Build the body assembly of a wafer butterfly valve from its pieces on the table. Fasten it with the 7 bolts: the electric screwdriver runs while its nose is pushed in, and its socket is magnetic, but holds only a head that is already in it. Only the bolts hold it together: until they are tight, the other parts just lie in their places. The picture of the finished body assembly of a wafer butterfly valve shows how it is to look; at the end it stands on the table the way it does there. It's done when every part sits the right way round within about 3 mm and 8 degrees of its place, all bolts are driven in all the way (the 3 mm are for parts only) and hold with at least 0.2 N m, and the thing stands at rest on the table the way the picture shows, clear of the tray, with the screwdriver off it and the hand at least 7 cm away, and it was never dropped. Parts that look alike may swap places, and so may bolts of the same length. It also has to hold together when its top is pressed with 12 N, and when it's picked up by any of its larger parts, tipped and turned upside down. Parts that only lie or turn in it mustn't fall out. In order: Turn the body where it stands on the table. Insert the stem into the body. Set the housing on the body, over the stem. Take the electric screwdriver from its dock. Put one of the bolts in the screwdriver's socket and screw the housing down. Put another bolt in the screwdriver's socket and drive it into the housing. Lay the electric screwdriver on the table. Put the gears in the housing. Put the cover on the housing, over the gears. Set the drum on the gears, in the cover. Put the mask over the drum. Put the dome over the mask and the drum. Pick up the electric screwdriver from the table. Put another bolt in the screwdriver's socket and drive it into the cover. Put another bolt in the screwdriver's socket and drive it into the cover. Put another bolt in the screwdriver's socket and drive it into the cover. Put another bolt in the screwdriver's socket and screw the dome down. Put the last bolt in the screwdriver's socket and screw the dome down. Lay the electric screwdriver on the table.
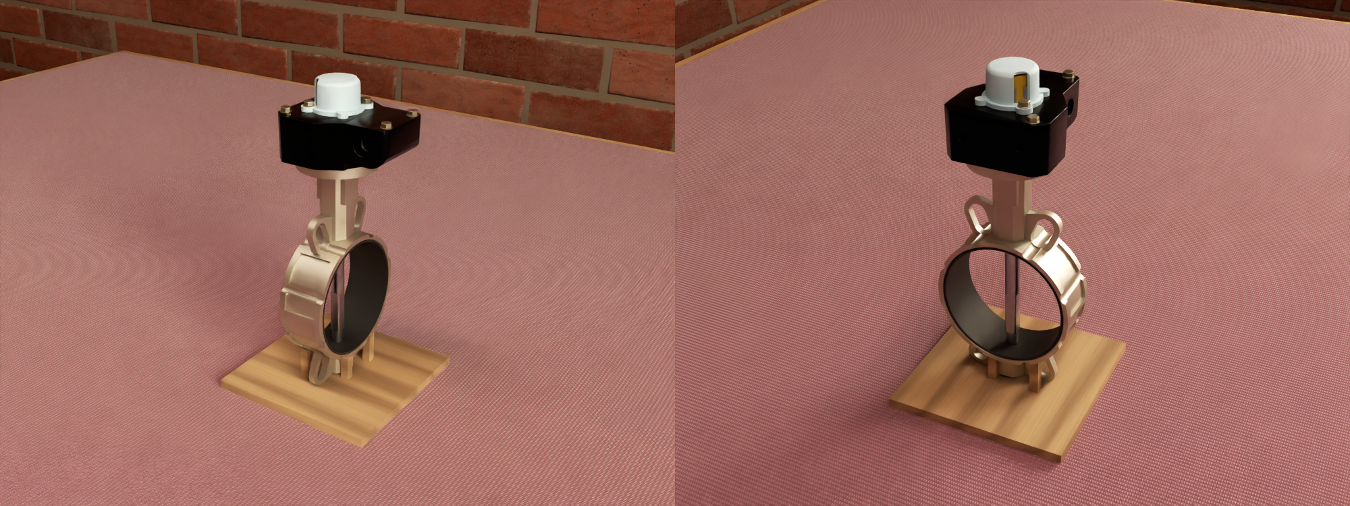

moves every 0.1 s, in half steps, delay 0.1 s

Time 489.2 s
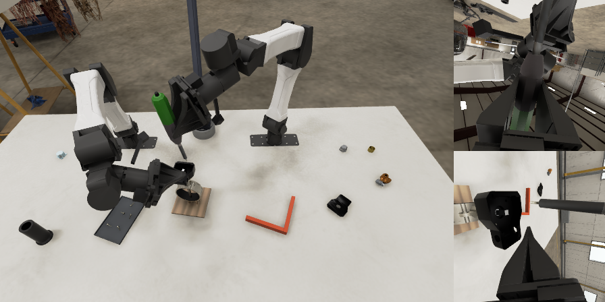C549 R471624345589544507543411518000 L465592348419528448554500416030

L500430500480500521500
L495418496478500522500
hold
L494416494
L495416496478500522500
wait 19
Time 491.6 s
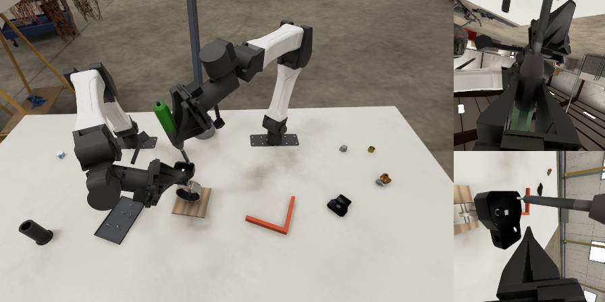C549 R471624345589544507543411518000 L465597349420531449554501416030

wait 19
R503496505495496496500 L494420494479500520500
R509502511493492492500 L492426495481500518500
R509506511
R506510510 L494426494
R505510509494494494500 L499424491478498522500
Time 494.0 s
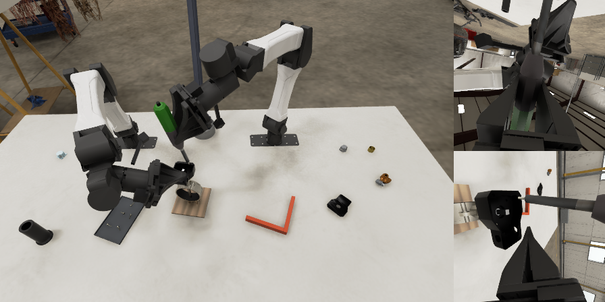C549 R471625345590544507542411519000 L465597349420531449554501416030

R504506507 L504424491477496528500
R504506507495496496500 L506430490475496529500
R504508507496496498500 L503438493
R501512506497496499500 L504440495478498525500
R500518504498498504500 L501434495
